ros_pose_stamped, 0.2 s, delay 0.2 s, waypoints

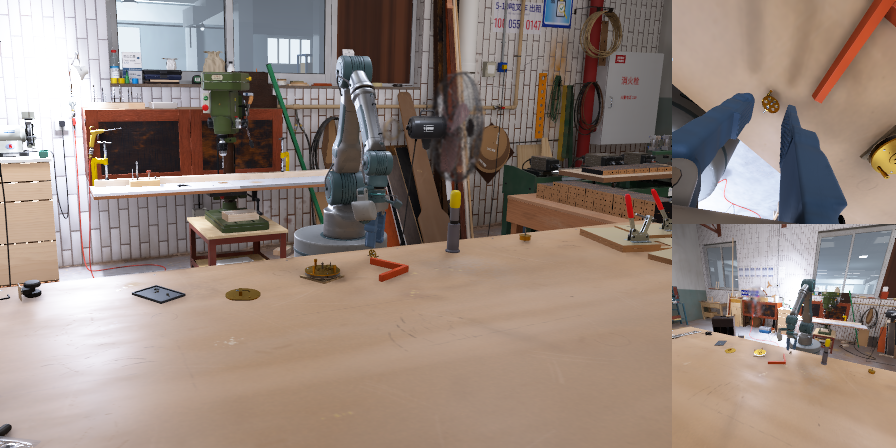R 365 -63 53, -3 -4 -100, 60 -80 2, 38. Base. Camera 2068 -943 534, -89 40 -22, 41 91 1
pose: {position: {x: 0.3655, y: -0.0628, z: 0.0528}, orientation: {x: 0.948, y: 0.317, z: -0.020, w: 0.017}}
gripper: {position: 0.0378}
base: {forward: 0.0000, left: 0.0000, turn_left: 0.000}

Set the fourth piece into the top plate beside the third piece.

pose: {position: {x: 0.3670, y: -0.0636, z: 0.0507}, orientation: {x: 0.977, y: 0.211, z: -0.024, w: 0.024}}
base: {forward: 0.0000, left: 0.0006, turn_left: 0.000}
